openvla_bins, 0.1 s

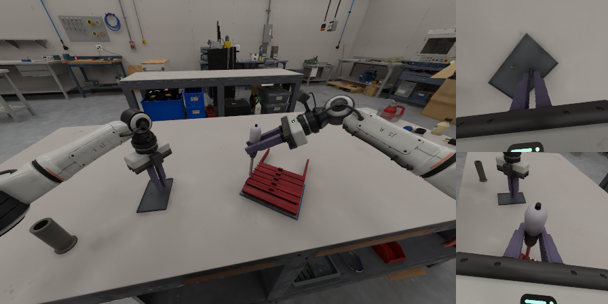R 75 -17 513, -82 35 46, 21 -56 80, 30. L -249 126 569, 2 82 57, 55 -49 68, 11. Base. Camera 460, 0 -82 -57

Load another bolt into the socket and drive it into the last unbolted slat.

128 128 128 128 128 128 39 128 128 128 128 128 128 22 128 128 128
